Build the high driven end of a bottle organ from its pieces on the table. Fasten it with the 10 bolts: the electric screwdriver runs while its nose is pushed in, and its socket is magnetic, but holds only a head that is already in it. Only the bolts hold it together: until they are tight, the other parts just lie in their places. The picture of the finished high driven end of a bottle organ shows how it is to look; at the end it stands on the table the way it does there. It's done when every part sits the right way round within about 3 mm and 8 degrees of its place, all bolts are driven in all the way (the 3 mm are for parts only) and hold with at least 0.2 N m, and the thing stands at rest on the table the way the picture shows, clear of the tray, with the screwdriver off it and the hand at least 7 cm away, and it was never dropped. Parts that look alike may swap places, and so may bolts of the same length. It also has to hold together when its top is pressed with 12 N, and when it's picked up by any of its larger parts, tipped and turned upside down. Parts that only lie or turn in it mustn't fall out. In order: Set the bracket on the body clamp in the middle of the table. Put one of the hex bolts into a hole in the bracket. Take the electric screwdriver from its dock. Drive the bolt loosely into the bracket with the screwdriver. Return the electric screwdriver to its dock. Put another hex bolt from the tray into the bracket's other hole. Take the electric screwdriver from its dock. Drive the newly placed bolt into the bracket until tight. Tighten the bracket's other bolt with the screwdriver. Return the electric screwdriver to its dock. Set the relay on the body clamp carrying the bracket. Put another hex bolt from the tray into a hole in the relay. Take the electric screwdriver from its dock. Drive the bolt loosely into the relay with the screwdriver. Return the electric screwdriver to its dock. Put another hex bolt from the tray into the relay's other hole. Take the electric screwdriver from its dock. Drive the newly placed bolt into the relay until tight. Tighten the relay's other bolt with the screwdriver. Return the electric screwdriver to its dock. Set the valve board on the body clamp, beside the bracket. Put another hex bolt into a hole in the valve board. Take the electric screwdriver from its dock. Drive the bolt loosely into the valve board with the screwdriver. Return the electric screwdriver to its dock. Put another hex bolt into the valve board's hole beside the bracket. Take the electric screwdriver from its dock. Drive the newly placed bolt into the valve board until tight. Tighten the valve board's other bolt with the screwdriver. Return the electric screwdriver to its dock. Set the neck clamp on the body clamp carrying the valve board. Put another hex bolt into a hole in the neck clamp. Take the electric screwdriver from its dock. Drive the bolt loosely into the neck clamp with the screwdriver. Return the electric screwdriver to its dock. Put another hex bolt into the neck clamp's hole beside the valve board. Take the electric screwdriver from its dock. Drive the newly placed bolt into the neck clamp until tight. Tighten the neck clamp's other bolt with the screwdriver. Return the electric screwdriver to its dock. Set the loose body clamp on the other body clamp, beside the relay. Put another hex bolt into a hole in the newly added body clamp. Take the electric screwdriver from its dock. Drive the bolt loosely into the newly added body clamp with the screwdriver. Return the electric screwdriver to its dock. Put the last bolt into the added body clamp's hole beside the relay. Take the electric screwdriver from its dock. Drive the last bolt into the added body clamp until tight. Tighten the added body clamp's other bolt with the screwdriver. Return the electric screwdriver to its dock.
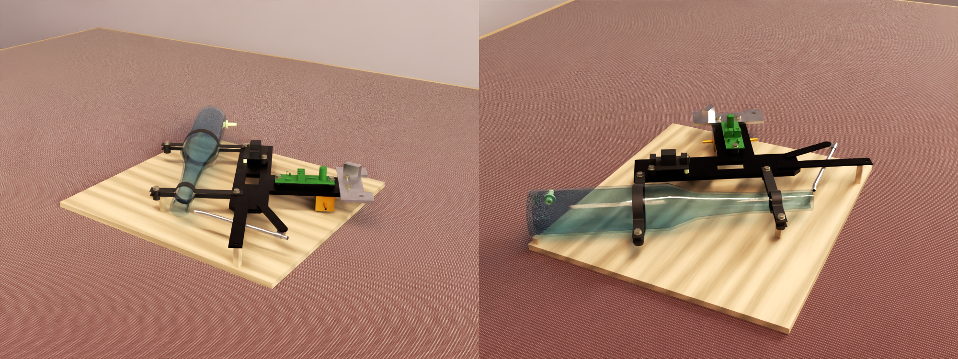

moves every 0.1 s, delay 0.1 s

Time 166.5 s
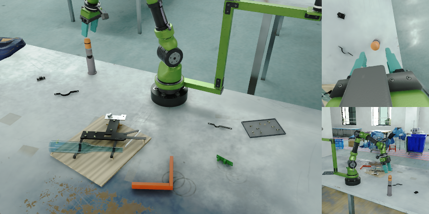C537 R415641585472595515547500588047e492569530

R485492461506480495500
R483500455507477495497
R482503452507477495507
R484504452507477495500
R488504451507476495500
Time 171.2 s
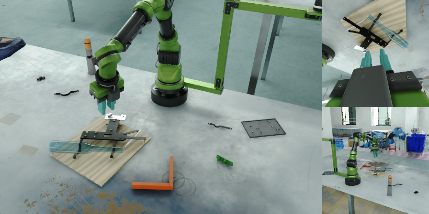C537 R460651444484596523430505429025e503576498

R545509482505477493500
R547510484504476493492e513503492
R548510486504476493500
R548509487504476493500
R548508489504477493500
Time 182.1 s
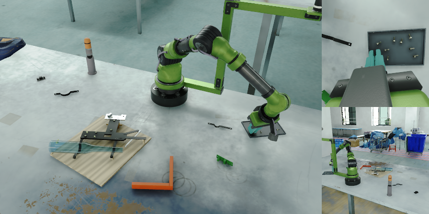C537 R593696472487590543596500528006e541602475

hold
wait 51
R500495500
R499486499
R494481494499503500500
R485482485499507500500
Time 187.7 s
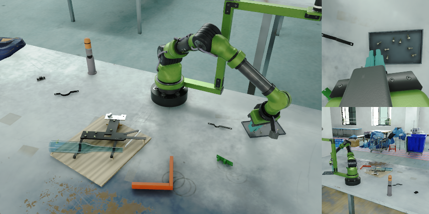C537 R592692472487590542596500528006e540601476

R475486476498512500500
R467488469498515500500
R463490467498517500500
R461493468498518500500
R458495471498518501500
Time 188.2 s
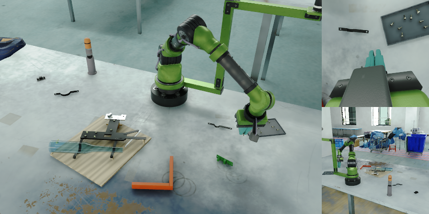C537 R577686457499591541600500503006e528594477

R455495472498518501500
R454495474499518500500
R454496478499518499500
R454498482500518499500
R452499485501518500500
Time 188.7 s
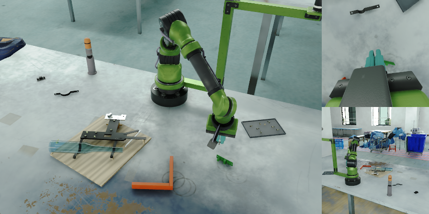C537 R553683443512592537595500469006e513590478

R450501488501518500500
R449503491501518499500
R451505494502518499500
R455506496503517499500
R462507497502514499500
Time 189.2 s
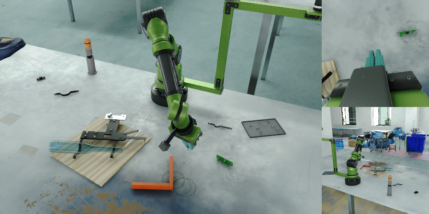C537 R527685437525591533579500439006e499589481

R470508498502511499500e488504500
R481510499501507499500
R492511499500503500500
R498509499500501500500
hold
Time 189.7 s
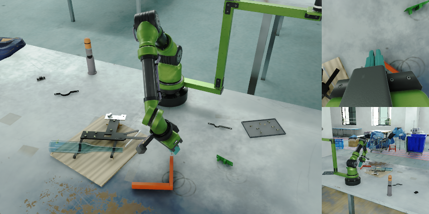C537 R516689436531590531570500428006e492591481

hold
hold
R500500500
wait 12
R499501499
R499505498
R499508497
R499506498
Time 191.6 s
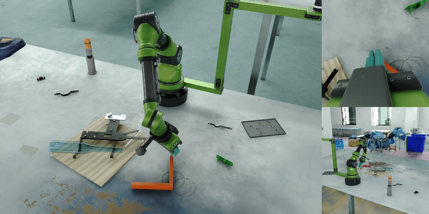C537 R516691436532590531569500428006e492592480

R499503499
hold
R499502500500500500515
R499501501500500500506
hold
hold
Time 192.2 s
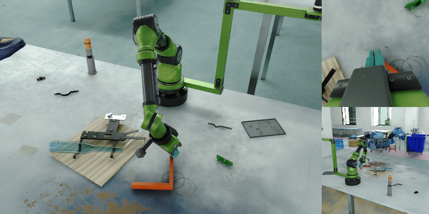C537 R516692435532590531569500428006e492593479

hold
R500500500
hold
R500499500
hold
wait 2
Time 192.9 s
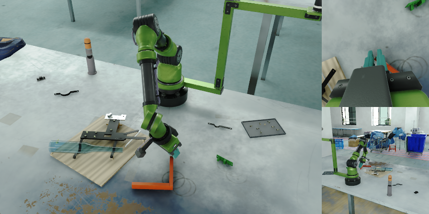C537 R516692435532590531569500428012e492593479

Re489504501
hold
hold
hold
hold
hold
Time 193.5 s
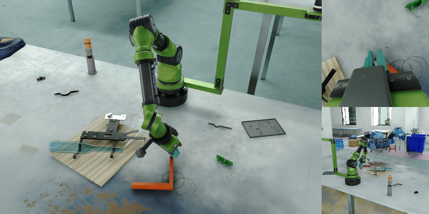C537 R516692435532590531569500428012e489594479

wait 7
R500500500499500501500
R500500500497500504500
R500501500494500507500
R500501500491500510500
R500501500488500512500
R501501500487500514500
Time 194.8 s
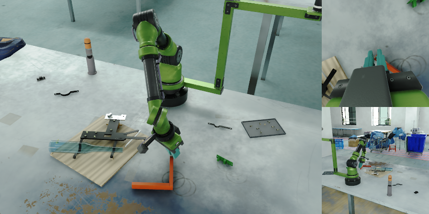C537 R516692435523594523569500428012e492589482

R500501500487500514500
R500501501487499514500
R500501501487500514500
R500501500487500514500
R500501500487500513500
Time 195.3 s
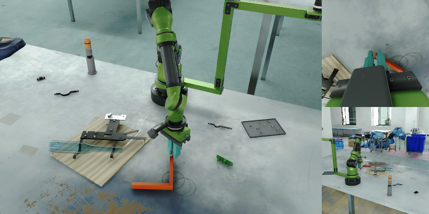C537 R516693436498600499570500428012e504581490

R500501500487499513500
R500501500487500514500
R500502499487500514500
R499502499487500514500
R499502500487500514500
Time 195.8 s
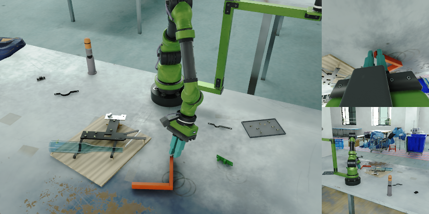C537 R515694435474593474570500429012e520577495

R500501500487500514500
R499501499487500514500
R499501499487500514500
R499501499486500513500
R500501499487500512500
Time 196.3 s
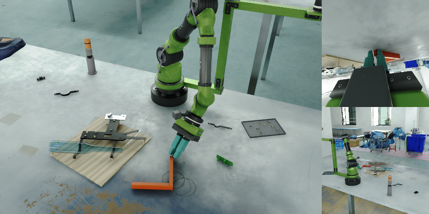C537 R515695435453575454571501429012e540582497

R500501498489500511500
R500501499491500509500
R500501499494500507500
R500501500496500504500
R500500500498500502500
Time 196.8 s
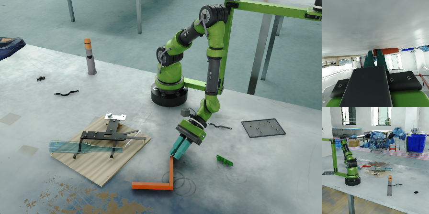C537 R514695435441555441571500429012e547589492

hold
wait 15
R500500500500500500488
hold
hold
hold
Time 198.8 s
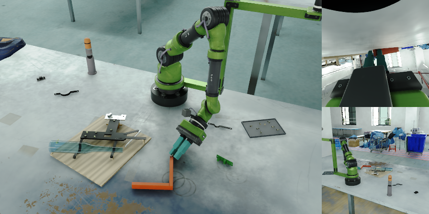C537 R514695435440553440571500429012e547590491

hold
hold
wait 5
Re495499497
hold
hold
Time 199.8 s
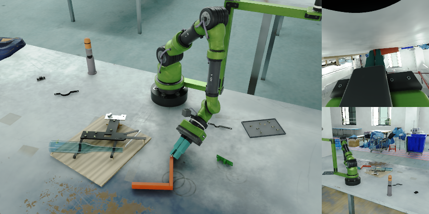C537 R514695435440553440571500429006e547590491

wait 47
R500495500
R500487500e487489505
R496481499500501498500e475482507
R488480497501502494500e467479509
R477483494502503489500
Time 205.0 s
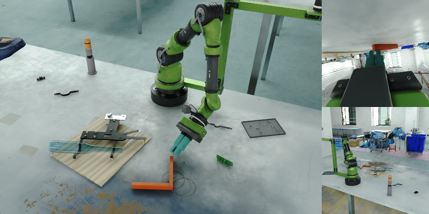C537 R514690434440554440571500429006e541586492

R465486489503505483500
R458489489504507478500
R456491493504507477500
R461492499504507479500
R467494504504506482500e472492515
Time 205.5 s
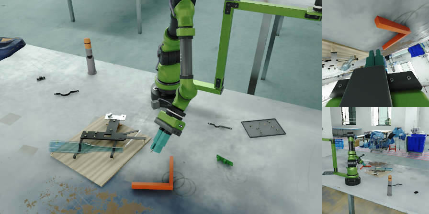C537 R496683430456574450560483422006e519575500

R472496507504506485500
R473497509504506486500e469496512
R475497513504506486500
R475497516504506487500
R476498518505506487500e475499515
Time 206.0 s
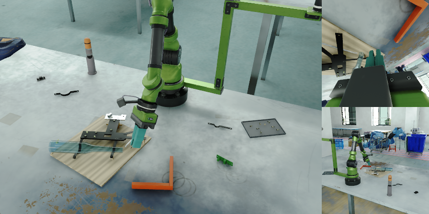C537 R480681434474588461544474414006e503572507

R476499522506507485500
R477499526507508484500
R477499533507509483500
R478498541509509481500
R482498546510510481500
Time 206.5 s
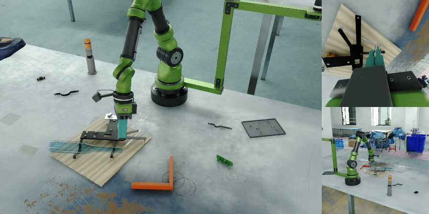C537 R468680446495596473524475406006e490572516

R488500549511510482500
R494502550511510483500
R498503550511509484500
R501504545510508486500e494502504
R501507534508506489500
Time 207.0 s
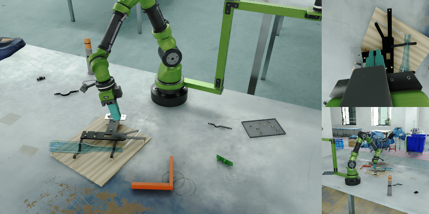C537 R462680471524596489500489401006e484573523

R501509522506504493500
R500510512
R500509505502500499500
hold
hold
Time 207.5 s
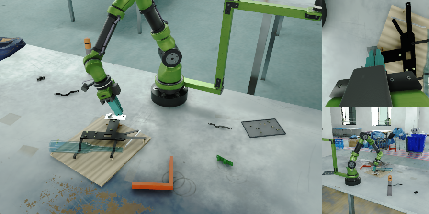C537 R462684482535594496493498400006e480574523

hold
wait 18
R500501500
R501504500
R501507501
R501505501
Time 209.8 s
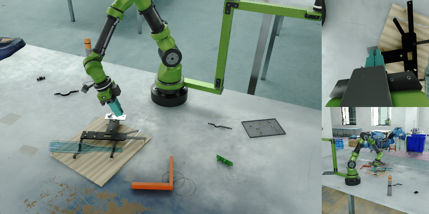C537 R462685482535594497493499400006e479575523

R500502500
hold
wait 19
R500501500
hold
R500502500
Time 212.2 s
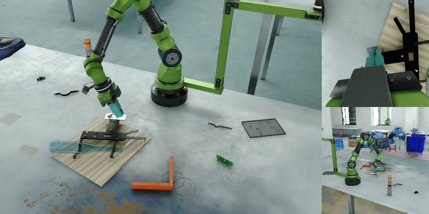C537 R462686482535594497493499400006e478575522

R500502500
R500502500
hold
R501502500
hold
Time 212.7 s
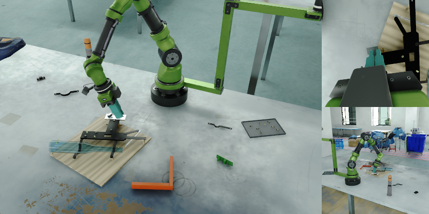C537 R462687482535594497493499400006e478575522

R500502500
hold
R500502500
R500502500
hold
hold
R500501500
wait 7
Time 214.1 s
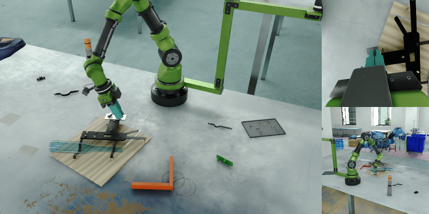C537 R462688482535594497493499400006e477576522

hold
R499502501
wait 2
R499502499
R500502499
hold
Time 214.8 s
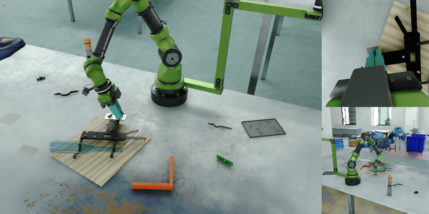C537 R462688482535594497493499400006e477576522

hold
R501502499
hold
R501502500
hold
R501502501
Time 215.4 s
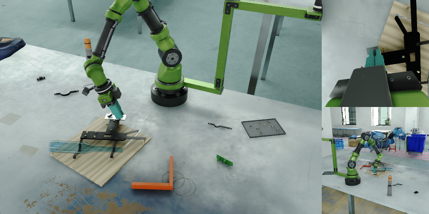C537 R462688482535594497493499400006e477576522

hold
R500502501
R500502500
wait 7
R500501500500500501514
R500501500500500500503
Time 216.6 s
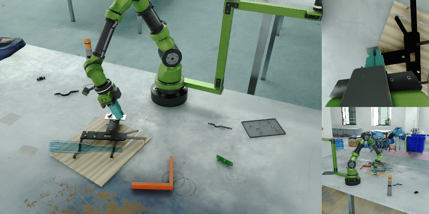C537 R462688482535594497493499400006e477576522

hold
R500500500
hold
hold
R500500500500500500503
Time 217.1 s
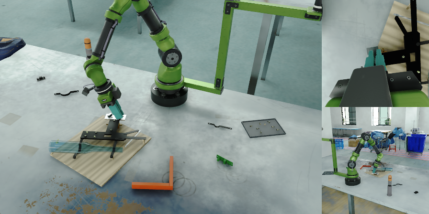C537 R462688482535594497493499400008e477576522

hold
hold
hold
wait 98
R500498500
R500492501500501500500
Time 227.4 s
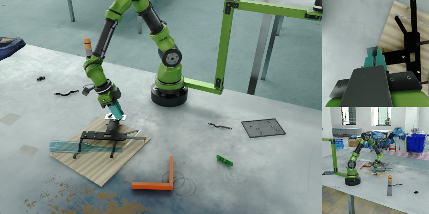C537 R462688482535594497493499400011e477576522

R498484502501503501506
R494477507503509502500
R489472513506516502500
R482468520510525503500
R476466525512531505504
